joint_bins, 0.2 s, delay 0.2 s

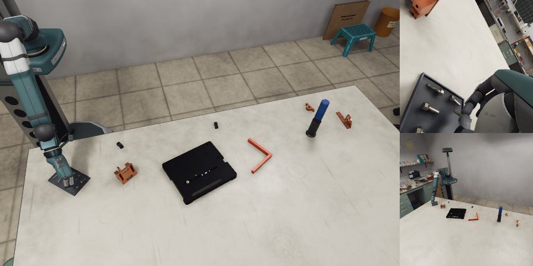R joints 68 59 88 -11 -20, 316 -613 23, -14 -20 -97, 62 -78 7, 0, tips 18 37 106, 20 51 107, 6 44 68. Torso joints 636. Base. Camera 842 -1206 1047, 1 65 -76, 100 -1 0

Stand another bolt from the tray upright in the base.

128 127 129 128 128 0 128 128 128 128 128 128 128 128 128 128 128 128 128
